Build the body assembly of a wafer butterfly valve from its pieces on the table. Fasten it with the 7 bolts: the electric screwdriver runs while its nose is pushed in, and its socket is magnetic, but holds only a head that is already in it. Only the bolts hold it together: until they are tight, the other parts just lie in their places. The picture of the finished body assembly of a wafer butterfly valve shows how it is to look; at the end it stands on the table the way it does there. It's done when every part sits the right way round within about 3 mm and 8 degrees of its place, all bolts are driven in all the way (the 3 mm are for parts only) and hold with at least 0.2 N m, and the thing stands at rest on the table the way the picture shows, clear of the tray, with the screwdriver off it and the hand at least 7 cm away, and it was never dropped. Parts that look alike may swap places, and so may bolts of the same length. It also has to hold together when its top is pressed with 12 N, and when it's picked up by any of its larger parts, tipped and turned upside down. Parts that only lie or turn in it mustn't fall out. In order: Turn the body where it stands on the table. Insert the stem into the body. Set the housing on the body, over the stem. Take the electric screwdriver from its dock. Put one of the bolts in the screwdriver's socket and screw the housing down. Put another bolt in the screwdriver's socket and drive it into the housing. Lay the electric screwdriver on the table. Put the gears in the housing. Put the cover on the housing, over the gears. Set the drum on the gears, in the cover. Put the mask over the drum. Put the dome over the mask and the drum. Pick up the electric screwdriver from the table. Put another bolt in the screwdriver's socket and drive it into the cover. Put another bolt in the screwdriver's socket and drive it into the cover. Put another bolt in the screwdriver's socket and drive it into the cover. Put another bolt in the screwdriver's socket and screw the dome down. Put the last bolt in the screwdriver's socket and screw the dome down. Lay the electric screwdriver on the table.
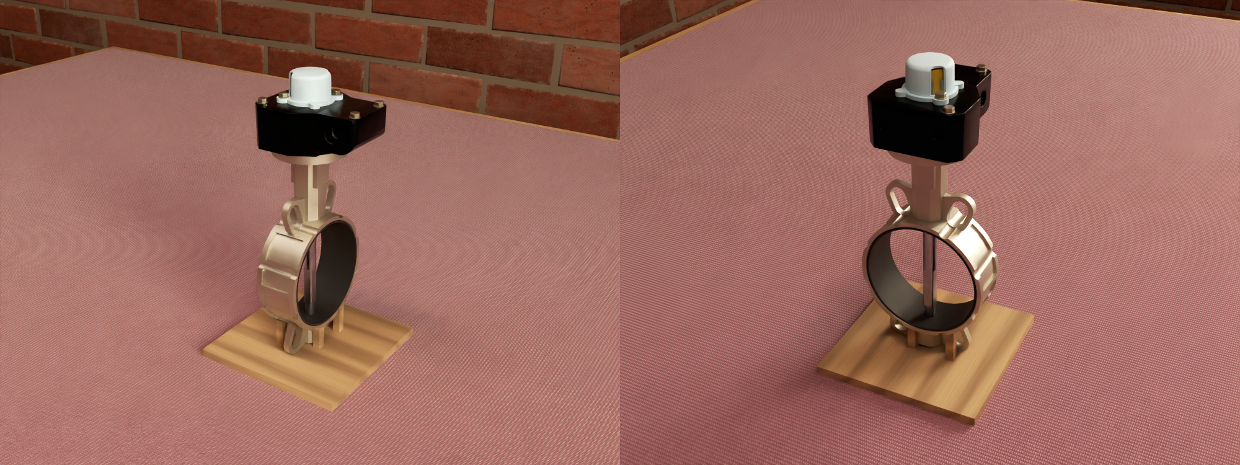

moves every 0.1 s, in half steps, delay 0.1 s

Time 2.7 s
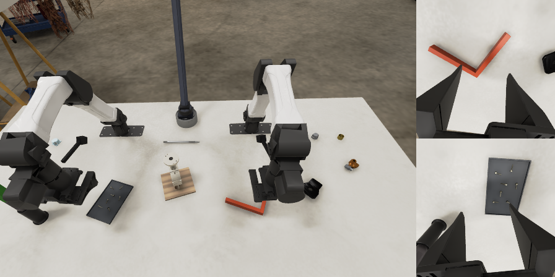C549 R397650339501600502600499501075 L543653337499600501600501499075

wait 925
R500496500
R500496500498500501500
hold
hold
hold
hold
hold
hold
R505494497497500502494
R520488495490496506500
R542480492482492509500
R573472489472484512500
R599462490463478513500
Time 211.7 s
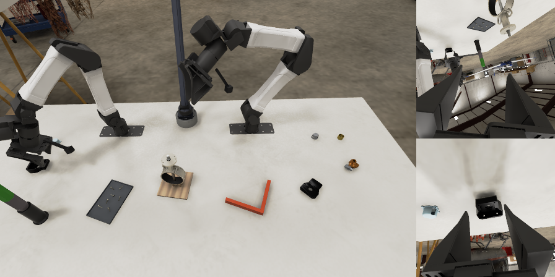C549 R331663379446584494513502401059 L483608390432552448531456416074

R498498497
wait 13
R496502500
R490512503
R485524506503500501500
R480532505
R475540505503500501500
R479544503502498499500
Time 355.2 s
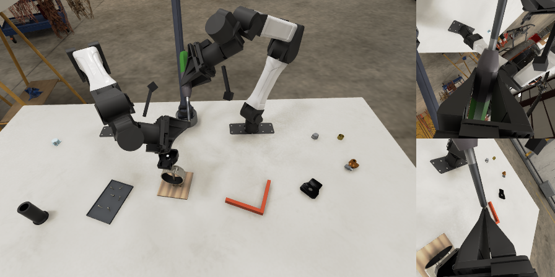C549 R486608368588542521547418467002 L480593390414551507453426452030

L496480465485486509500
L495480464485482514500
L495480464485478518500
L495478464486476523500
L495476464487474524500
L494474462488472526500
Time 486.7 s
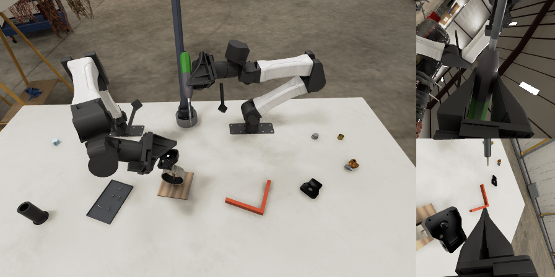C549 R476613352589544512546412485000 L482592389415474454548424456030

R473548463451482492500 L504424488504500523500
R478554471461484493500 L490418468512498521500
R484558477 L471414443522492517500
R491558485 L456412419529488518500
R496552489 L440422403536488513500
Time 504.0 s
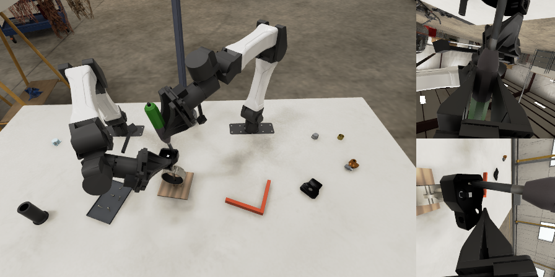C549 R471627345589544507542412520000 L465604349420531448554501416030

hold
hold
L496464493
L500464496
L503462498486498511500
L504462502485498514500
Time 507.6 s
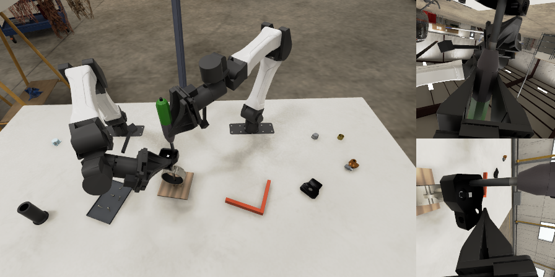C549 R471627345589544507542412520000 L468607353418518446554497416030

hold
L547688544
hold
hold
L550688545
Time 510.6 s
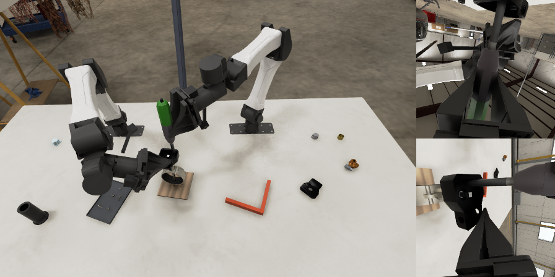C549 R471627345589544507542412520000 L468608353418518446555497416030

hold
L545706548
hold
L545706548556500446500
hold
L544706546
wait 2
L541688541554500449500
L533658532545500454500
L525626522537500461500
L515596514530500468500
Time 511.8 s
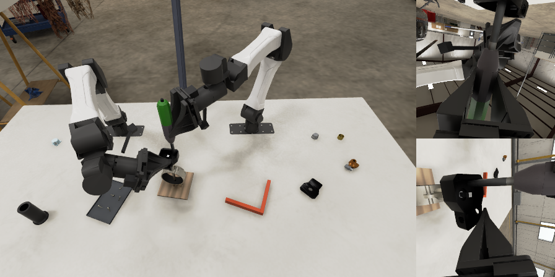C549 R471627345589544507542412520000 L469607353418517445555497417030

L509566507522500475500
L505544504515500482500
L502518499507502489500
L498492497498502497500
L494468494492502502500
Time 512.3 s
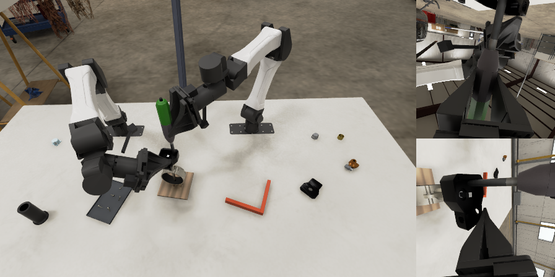C549 R471627345589544507542412520000 L468606352418517445555497417030

L492444495485502509500
L491420493480502517500
L491396493474502523500
L491364493465502530500
L492326495454502539500
L495294499444502547500
L498266501437502554500
L500252504434502558500
L500250504
L498260504438502553500
L497280502444502547500
L496300500454502539500
L498344501467502527500
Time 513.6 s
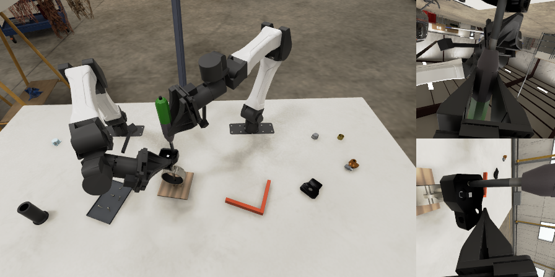C549 R471627345589544507542412520000 L468601352417512445555496417030

L500406507486502511500
L500450512499504498500
L502460511504504495500
L505442504501502497500
L503420498
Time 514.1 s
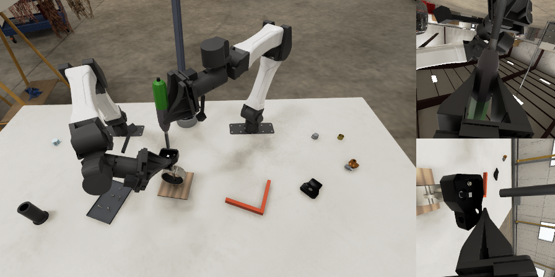C549 R471627345589544507542412520000 L468592352417509445555495417030

L502400496487502510500
L499394498
hold
hold
hold
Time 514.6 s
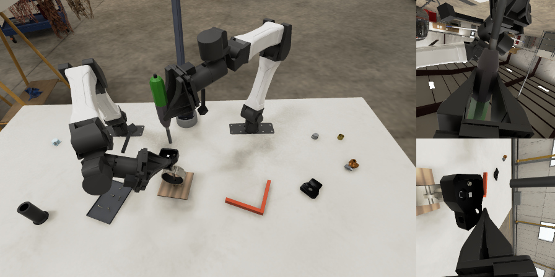C549 R471627345589544507542412520000 L468588352418514445555496416030

hold
hold
hold
hold
hold
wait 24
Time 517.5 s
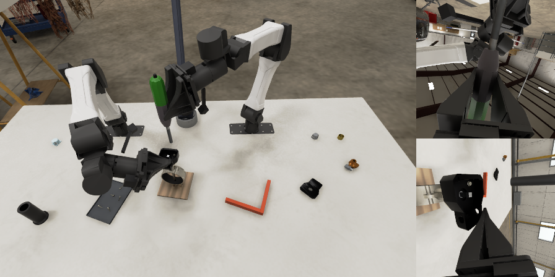C549 R471627345589544507542412520000 L469589352418516446555496416030

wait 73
R486534492504506514500 L501444490481498511500
R477500493504500502500 L513476476485492502500
R462482488503500501500 L526508461488486491500
R438482474497506511500 L536534451490480480500
R417478459489516521500 L544562446496478470500
R399474456479522527500 L547584446500478461500
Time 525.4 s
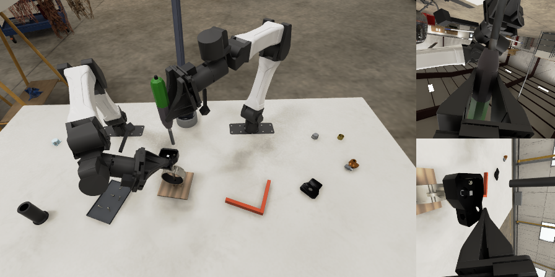C549 R468626344589545507543412519000 L470590350420518443557493418030

R386484457477528535500 L551598453504480456500
R378496459475530540500 L557602459507482454500
R372506462476530545540 L559602467507486454500
R368522470479528547500 L564602474509488453500
R365534476486528550500 L564600483511490452500
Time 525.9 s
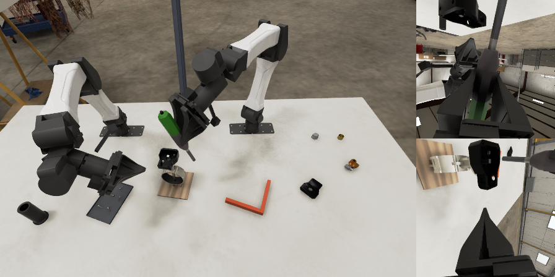C549 R451626336581558490559421518000 L478610344434543439561485423030

R360540481489528551500 L568598492512492451500
R356540486492530553500 L568594501515496451500
R353538495492530553500 L572590508515498451500
R348532502495528554500 L576586515517500450500
R344526512496528556500 L577584519519502449500
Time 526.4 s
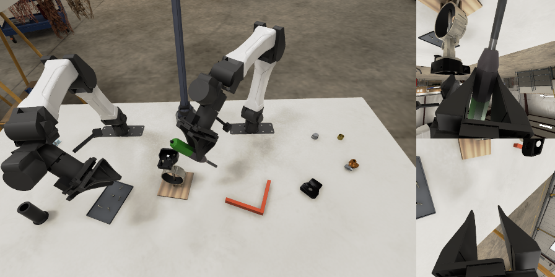C549 R429631330561575473579439511040 L489630345452568444558477422030

R339522519498528555500 L576580527519504449500
R338520529502528555500 L578576533521506450500
R336518542507526554500 L576572541523510449500
R338516552509526555500 L571566549524516451500
R342512564514524555500 L568562552526520450500
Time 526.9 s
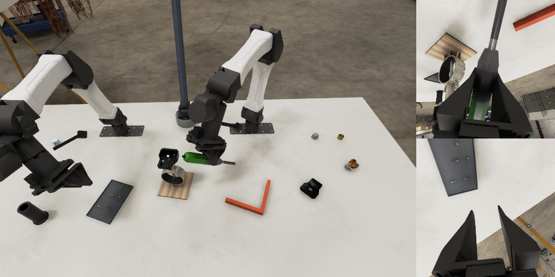C549 R403636330533587464593463496040 L500644352472586457549475417030

R350510576517522553500 L569556557527522451500
R363504582517520548500 L574552558530522452500
R380502583518518543500 L574548561530524452500
R402498577517514536500 L575542563532526453500
R425496566515510529500 L574538565533528454500
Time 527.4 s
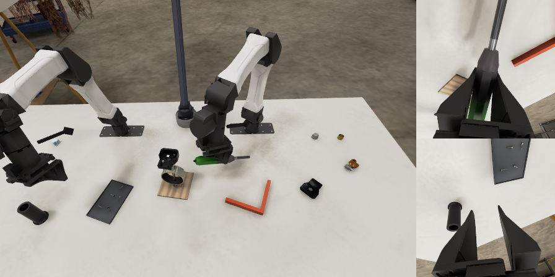C549 R379638339504594467597489480040 L511655362491597475535480408030

R446494553512506523500 L574534565534528456500
R461496544509504515500 L571530565535528458500
R473496537507502512500 L565528559533528462500
L558528550529526466500
L545530536521522473500
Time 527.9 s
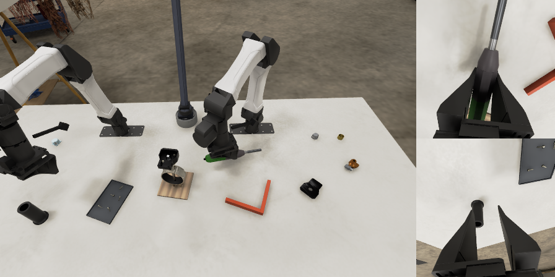C549 R369638345491596473597502475040 L521662372510599495520493402030

R492494521 L528534516510516482500
L515534502
L508534498
L505532492
L506530494
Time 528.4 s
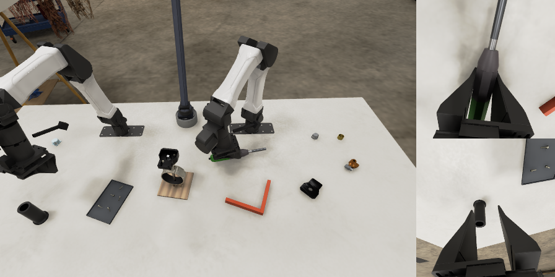C549 R368638346490596473597503475040 L526667377518598504513501401030

L507530496
L508530498
L508530498
L509526499500506493500
L509522499
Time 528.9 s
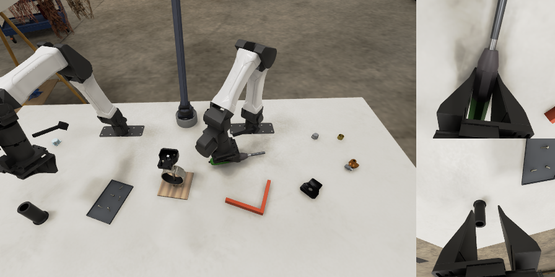C549 R368638346490596473597503475040 L526673377518598503512501401030

hold
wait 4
L506506499500502496500
L499500498498500501500
L496498498499498503522
L496500498498500501500
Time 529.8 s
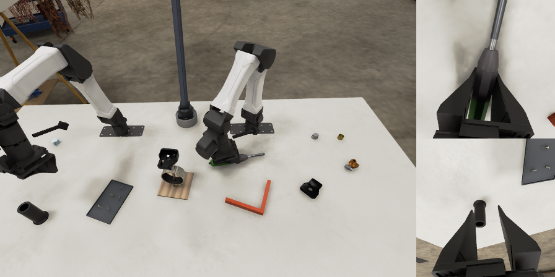C549 R368638346490596473597503475040 L526674377518598503512501401032

L498500497
hold
hold
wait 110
R498492513501500502494 L498498497
R521478488489502497500 L499478498
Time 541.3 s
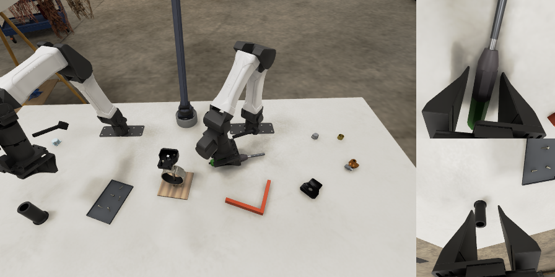C549 R368638346490596474597503475040 L526674376518598503512501401052

R547460458476504491494 L502454499498498501500
R578450444470508481500 L504434500499486503500
R604442436466512474500 L507418496496472505486
R624432431463516466500 L509416492494458506500
R636426435464518459500 L516426492494448506500
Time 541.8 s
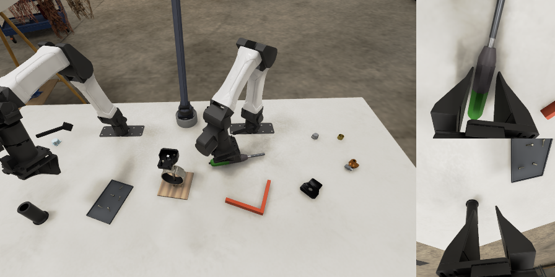C549 R377636342495595468596495473032 L526668376517598503516500401038

R642420441465520453500 L520444495498444501500
R648412447468520450500 L520460498501442497500
R651406456471520447500 L516468492499440498500
R652400465474518445500 L514474489497440499500
R652396477478516443500 L514480485497438502500
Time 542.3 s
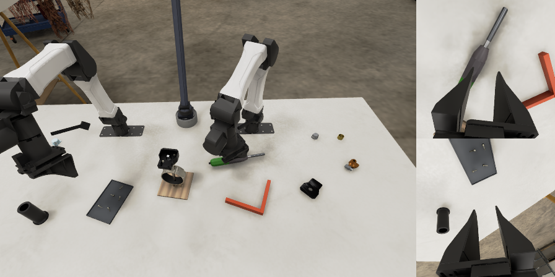C549 R400627334514589456590470468032 L529660373515599505545497411038

R651392487481514441500 L512482481495438503500
R649390500484512442500 L512484477495438503500
R648386510487510440500 L510486473492438502500
R644380519490508441500 L510488471492440502500
R639376529494506439500 L511490468492440502500
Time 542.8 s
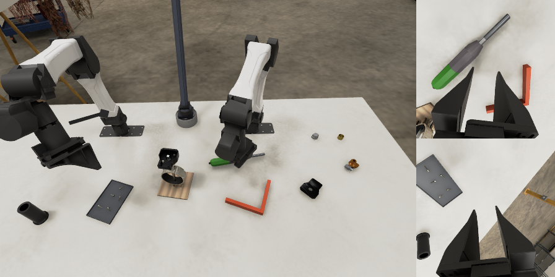C549 R424615333535580451576445465032 L533657369513599505571494430038

R634372537496502439500 L510492459489440504500
R627370545501500439500 L511494449485438506500
R619370555505498441500 L513496448487438505500
R610372560506496443500 L515496451487438505500
R594380563506496448500 L518496452489440504500
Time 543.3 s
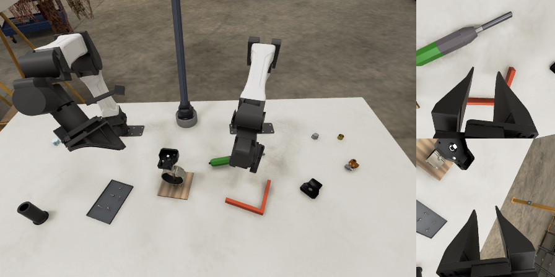C549 R445600339556568453557427463032 L536656363510599502590492457038

R579388562506496455500 L522496454489440504500
R561402555502496461500 L523494453489440504500
R547412544500496469500 L528494453489440504500
R534428533499496475500 L530494452489440504500
R524438525 L531494451489440504500
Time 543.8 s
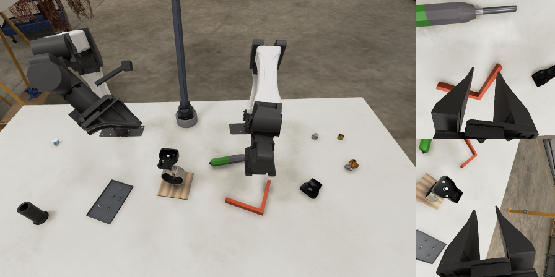C549 R457588348569558458543419459032 L541655357509600500599491489038

R517450520495498484500 L534494452489438504500
L536494451489438504500
R507476512498498492500 L540494450490438506500
R503492505501500497500 L544494453490440506500
R502498503 L545492462492440507500
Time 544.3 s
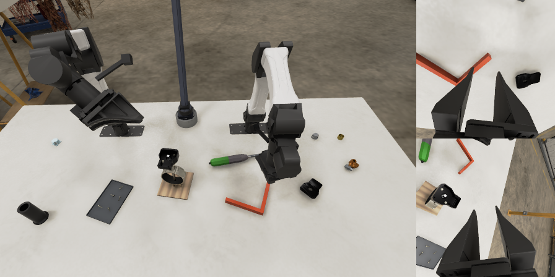C549 R459585349571556458540418458032 L549653351508600497597493522038

R501498502 L546492472497440507500
L548490476497440507500
L552490474496440505500
R502498503 L555492474496440505500
L556492473496440505500
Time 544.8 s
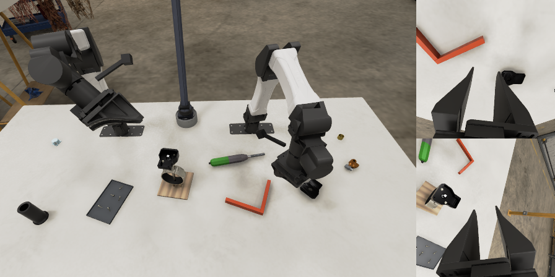C549 R458585349571556458540418458032 L558652346507600496585496553038

L559492474496440505500
L561492477496440505500
L563492481496440505500
L563492485496440505500
L566492486497440507500
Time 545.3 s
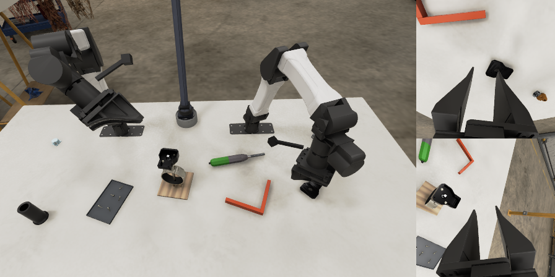C549 R458585349571556458540418458032 L570650343508600495564499577038

L567494488497440507500
L567494491497440507500
L567494495497438507500
L566494498497440507500
L566494500497440507500
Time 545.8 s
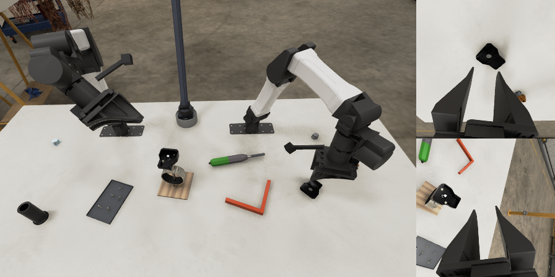C549 R458585349571556458540418458032 L581649342509599494538502592038

L567496502497440507500
L567498507498440508500
L566498509498438508500
L565500512498438508500
L565500515499438510500
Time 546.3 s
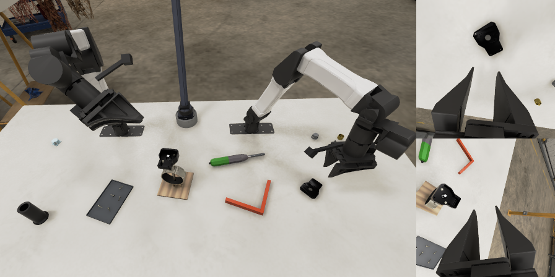C549 R458585349571556458540418458032 L595647344509599495503505600038

L561502517499440510500
L562502519499440510500
L562504521499440510500
L561506524500440512500
L562506526500438512500
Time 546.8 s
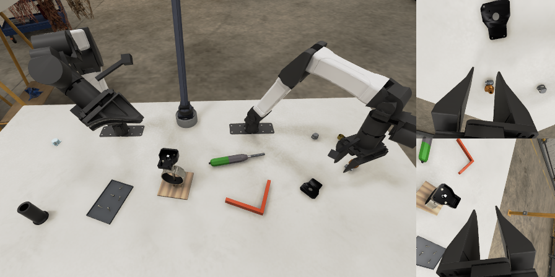C549 R458585349571556458540418458032 L606647348507600497470505595038

L561508529502438511500
L561510529502438511500
L561512531502440511500
L560514534501440509500
L561518536501438509500
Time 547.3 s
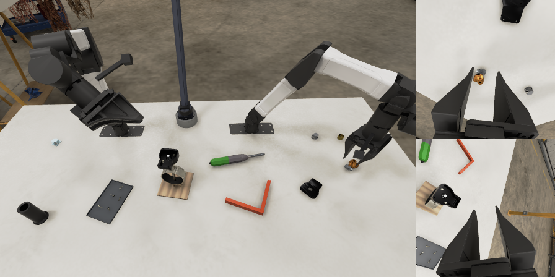C549 R458585349571556458540418458032 L617648354504600499441503581038

L562518538501438509500
L570522535499438505500
L578524533498438504500
L569536538499440505500
L558548542501442509500
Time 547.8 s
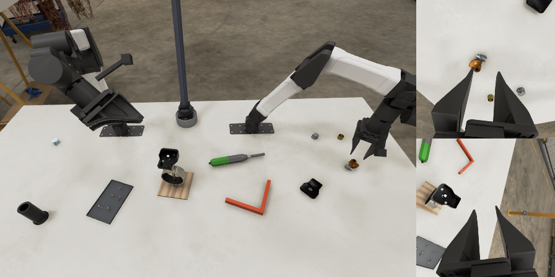C549 R458585349571556458540418458032 L628651362502600501418501557038

L550552540501446509500
L544552534500452507500
L530556524500464507500
L519560512
L509556504
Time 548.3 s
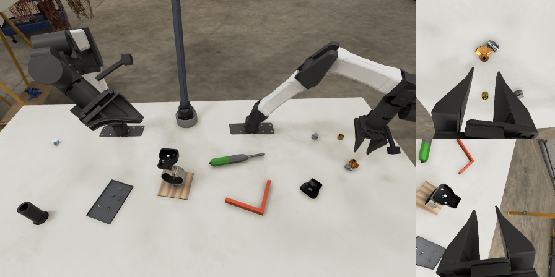C549 R458585349571556458540418458032 L636656369500600502406499533038

L503552501
L500542500
hold
L502514499498496501500
L503496498498498497500
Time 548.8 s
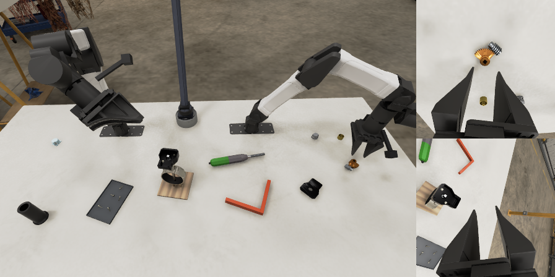C549 R458585349571556458540418458032 L636661369499600502405498531038

L502492496
hold
L502492499
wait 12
L502496499
L502518499500498500500
L503540501502496503500
L502554503504496502500
L502562508507498503500
L501564506
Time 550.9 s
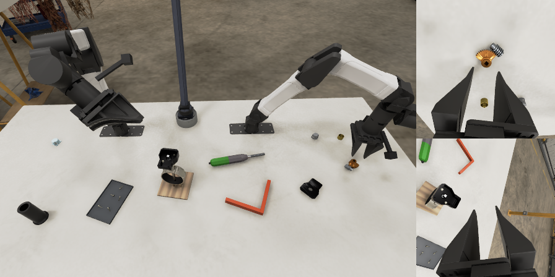C549 R458585349571556458540418458032 L636663369500600502405499530038

L501562506
L500554504504498502500
L499548505504498502500
L498540504
L499532503
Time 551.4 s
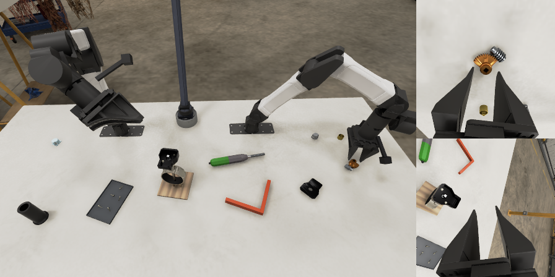C549 R458585349571556458540418458032 L636669369499600503405498530038

L500514500501498502500
L502500499500500500500
L501496497
hold
L502496499499500498500
L503498498
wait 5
L501500497500500500500
L496510493502502503500
L492520491503502505500
L493522492
L494518494
L498508497501500502500
L502496499500500500500
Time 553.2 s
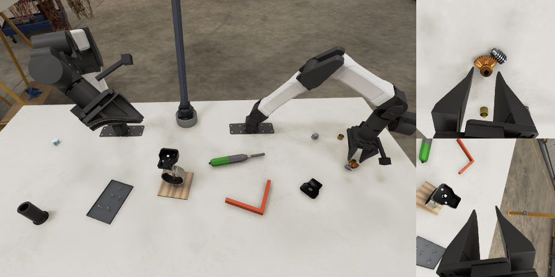C549 R458585349571556458540418458032 L636670368499600503405498531038

L503494501499500498500
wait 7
L502496499499500498493
hold
L502496499499500498493
hold
L502496499499500498493
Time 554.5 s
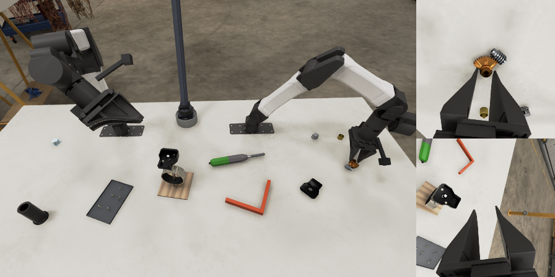C549 R458585349571556458540418458032 L636669369499600503405498531025

hold
L502496499499500498493
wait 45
R501496502 L502480499
R501496502500500500500 L502448496497500495500
R500496500 L498422489494504494500
